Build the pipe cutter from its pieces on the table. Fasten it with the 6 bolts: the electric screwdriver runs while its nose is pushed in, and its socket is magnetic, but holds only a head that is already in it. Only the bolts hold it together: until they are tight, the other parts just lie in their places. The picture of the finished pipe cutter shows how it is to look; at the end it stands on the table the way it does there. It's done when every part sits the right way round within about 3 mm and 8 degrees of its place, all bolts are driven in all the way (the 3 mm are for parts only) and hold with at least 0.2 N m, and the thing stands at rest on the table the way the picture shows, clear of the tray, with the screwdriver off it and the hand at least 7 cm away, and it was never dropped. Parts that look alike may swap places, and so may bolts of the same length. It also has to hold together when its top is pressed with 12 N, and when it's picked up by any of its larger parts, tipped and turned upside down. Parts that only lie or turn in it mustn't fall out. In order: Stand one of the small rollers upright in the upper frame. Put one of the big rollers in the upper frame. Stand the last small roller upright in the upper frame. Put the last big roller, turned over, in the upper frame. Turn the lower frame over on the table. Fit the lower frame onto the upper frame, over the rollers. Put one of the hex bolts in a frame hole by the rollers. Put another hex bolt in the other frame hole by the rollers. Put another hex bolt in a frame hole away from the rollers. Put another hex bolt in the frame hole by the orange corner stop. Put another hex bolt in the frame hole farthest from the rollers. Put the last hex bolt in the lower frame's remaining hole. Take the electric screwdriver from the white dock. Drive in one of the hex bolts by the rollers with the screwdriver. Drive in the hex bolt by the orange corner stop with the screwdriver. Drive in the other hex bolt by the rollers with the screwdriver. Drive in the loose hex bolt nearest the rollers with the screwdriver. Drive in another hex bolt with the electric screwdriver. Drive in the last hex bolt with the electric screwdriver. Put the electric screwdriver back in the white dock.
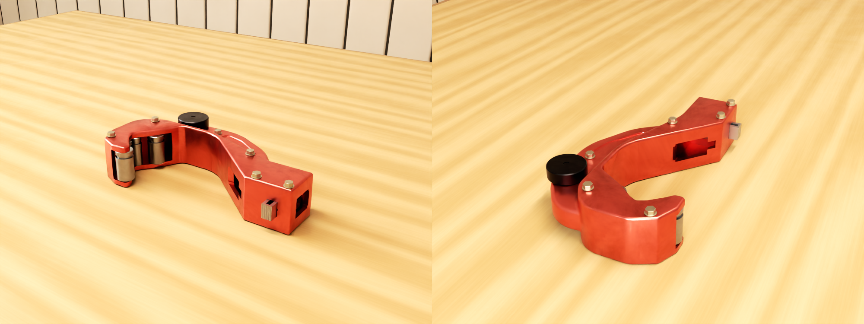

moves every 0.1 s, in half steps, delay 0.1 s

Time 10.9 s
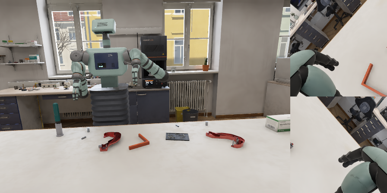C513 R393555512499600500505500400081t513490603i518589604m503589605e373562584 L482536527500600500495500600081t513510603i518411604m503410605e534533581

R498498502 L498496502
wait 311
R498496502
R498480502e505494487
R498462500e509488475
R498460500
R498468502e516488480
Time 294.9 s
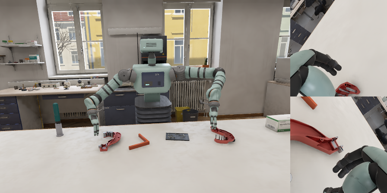C513 R418611501496600499536500407029t512519604i518560605m503561605e397578594 L601604498501600499519501598061t512497604i518424606m503424605e641531580

L517498506498464500500
L517498504498464500500
L514500502496462498500
L514498501496462498500
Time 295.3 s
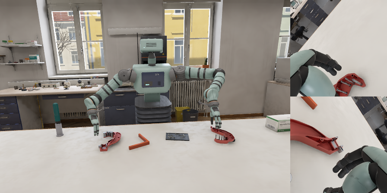C513 R418611501496600499536500407029t512519604i518560605m503561605e397578594 L605604499501600497491503600061t512497604i518424606m503424605e641533581

L514498501498462498500
L516498502498462498500e492504485
L517498504498464498500
L514498502498464498500
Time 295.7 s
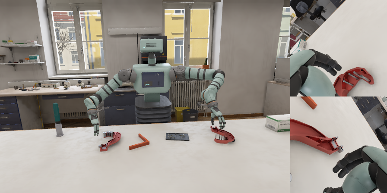C513 R418611501496600499536500407029t512519604i518560605m503561605e396578594 L608604498503600495463505593061t512497604i518424606m503424605e640535579

L512500503498462498500
L512500501498462498500
L514498501498464498500
L516496502498464496500
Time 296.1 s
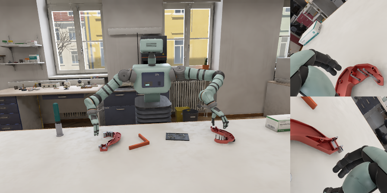C513 R418611501496600499536500407029t512519604i518560605m503561605e396578594 L611604499505600495438507578061t512497604i518424606m503424605e638537575

L514496502498462496500
L514498502498462496500
L514500502500464496500
L514500502500464498500
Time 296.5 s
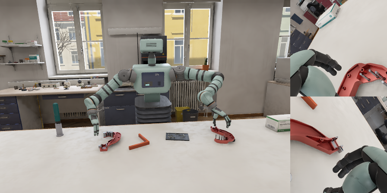C513 R418611501496600499536500407029t512519604i518560605m503561605e396578594 L615604499509600495419510558061t512497604i518424606m503424605e635539571

L512498503498466498500
L508496503498476498500
L506496503500484498500
L504496502500490498500
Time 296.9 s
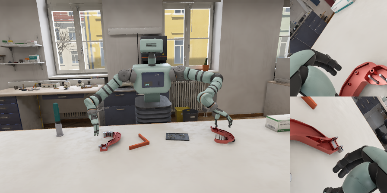C513 R418611501496600499536500407029t512519604i518560605m503561605e396578594 L617605499511599496408511537061t512497604i518424606m503424605e632541568

L502498502
hold
hold
hold
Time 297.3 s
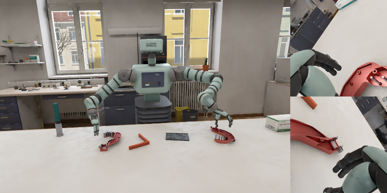C513 R418611501496600499536500407029t512519604i518560605m503561605e396578594 L618605499512599497406512533061t512497604i518424606m503424605e631541567

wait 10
L506502503
L523516504
L536530502
L547542503498502500500e505512510
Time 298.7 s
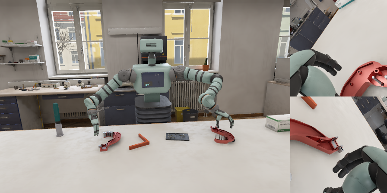C513 R418611501496600499536500407029t512519604i518560605m503561605e396578594 L621607499512599497406512533061t512497604i518424606m503424605e632542568

L541546504
L522540502
L508532501
L502524502
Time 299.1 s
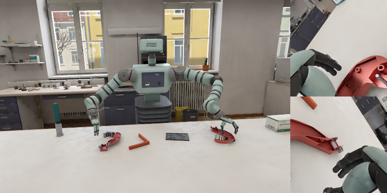C513 R418611501496600499536500407029t512519604i518560605m503561605e396578594 L628617499512599496407512534061t512497604i518424606m503424605e633545569

L500516502
L500510502
L500504502
hold
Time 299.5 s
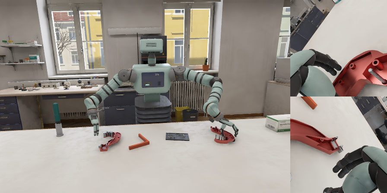C513 R418611501496600499536500407029t512519604i518560605m503561605e396578594 L628621499512599496407512534061t512497604i518424606m503424605e632548569

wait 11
Lt500497500i500501500m500502500
Lt500495500i500504500m500505500
hold
Li500504500
Lt500495500
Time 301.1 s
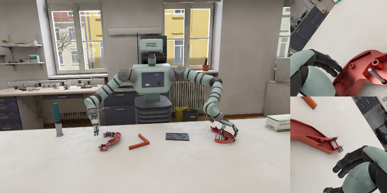C513 R418611501496600499536500407029t512519604i518560605m503561605e396578594 L628621499512599496407512534053t512493604i518428606m503429605e631548569

Lt501488500i500506500m500503500
Lt501482498i500510499m500506499
Lt502475495i500516498m500510498
Lt502472492i500518497m500510498
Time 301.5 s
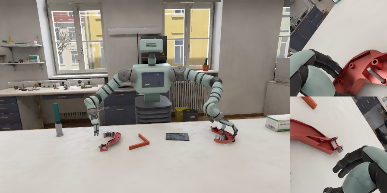C513 R418611501496600499536500407029t512519604i518560605m503561605e396578594 L628621499512599496407512534040t513485604i518433605m503433605e631548569

Lt502472491i499519496m500508498
Lt502469490i499522495m500511498
Li499523495m500512498
hold
hold
Lt502468489
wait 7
L500494504m501511497
L500486504
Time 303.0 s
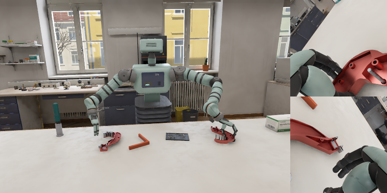C513 R418611501496600499536500407029t512519604i518560605m503561605e396578594 L628621499512599496407512534037t513484604i517434605m503436605e631548569

L500468502
L500446502
L502430502i500521495
L504426500
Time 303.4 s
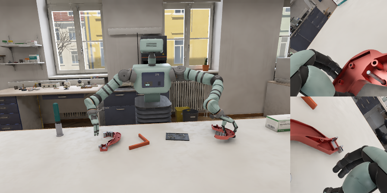C513 R418611501496600499536500407029t512519604i518560605m503561605e396578594 L628614499512599496407513534037t513484605i517434605m503436605e633545570

L504440500
L500458500
L500474500
hold
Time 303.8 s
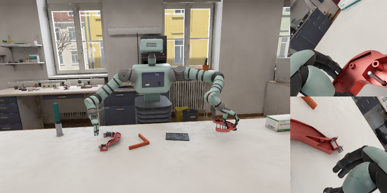C513 R418611501496600499536500407029t512519604i518560605m503561605e396578594 L629603499512599496407513534037t512484605i518434605m504436605e635539572

hold
hold
hold
Lt502484493i500513496m500510498
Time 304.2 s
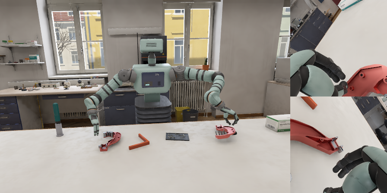C513 R418611501496600499536500407029t512519604i518560605m503561605e396578594 L629602498512599496407512534000t514460597i517451602m504445603e635538572

L500500502t501492497m500508499
Lt502492498i500511497m500507499
Lt502491496i499512495m500505499
Lt502489495i499513495m500505499
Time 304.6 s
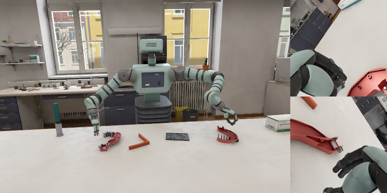C513 R418611501496600499536500407029t512519604i518560605m503561605e396578594 L629603498512599496407512534000t514456598i518452603m504453602e635538571

Lt502488494i499514494m500505499
Lm500505499
L500496502t503487494i498514494m500505499
Lt503487493m500505498
Lt503487493i497514494m500505498
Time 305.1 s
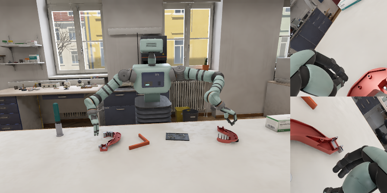C513 R418611501496600499536500407029t512519604i518560605m503561605e396578594 L629602498512599496407512534000t513455598i519454603m503456602e635538572

Lt504486492i499516493m501506498
Lt504486492
Li500517492
Lt504485491m500506497
Lm500506497
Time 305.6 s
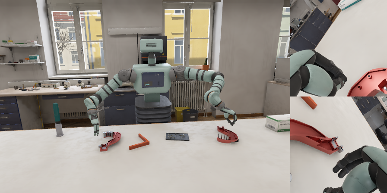C513 R418611501496600499536500407029t512519604i518560605m503561605e396578594 L629602498512599496407512534000t513456599i517454604m504457603e635538572

Lt503484491
hold
Lm501506497
Li497515493
Lm501507497
hold
Lt504484490i497515492
Lm500507496
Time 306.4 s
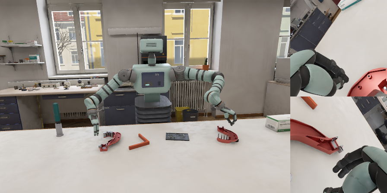C513 R418611501496600499536500407029t512519604i518560605m503561605e396578594 L629602498512599496407512534000t513455599i519456604m504457604e635538572

Li497516492
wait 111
L498498502t503485491i498515492m500506497
L492500505500504500500t502501500i499502498m500494501
L488502505500510500500t500527506i501482502m499478503
L487504507498512500500t501536506i500471502m499468502
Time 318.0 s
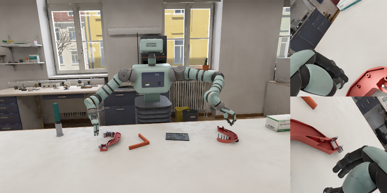C513 R418611501496600499536500407029t512519604i518560605m503561605e396578594 L628603499512599496407512536000t513455600i519454604m504455604e635538572

L485506508498514500500t500540504
L483504506500514500500i499483499
L485502506500514502500
L488500503500510500500
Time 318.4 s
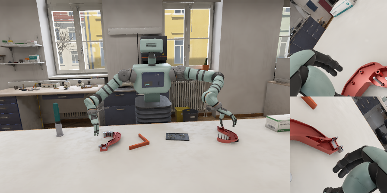C513 R418611501496600499536500407029t512519604i518560605m503561605e396578594 L624604500511599494412512545056t513494605i518426606m503425606e636539573

L492500503500506500500
hold
hold
L500496502
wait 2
